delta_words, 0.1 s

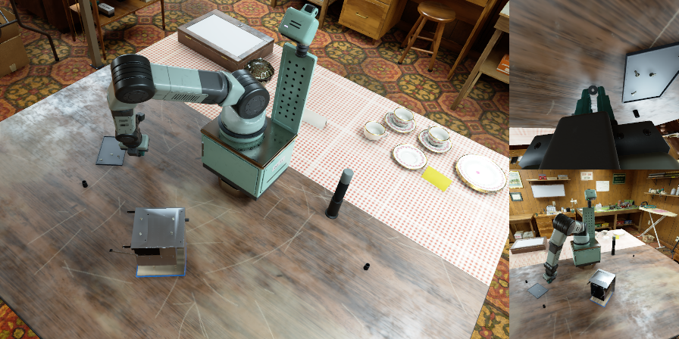R -316 1167 1087, 1 91 42, -100 0 1, 15. Camera 1198, 8 75 66, 99 -10 0

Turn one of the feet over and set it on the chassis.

R down 3 near 3 tipaway 14 close 15
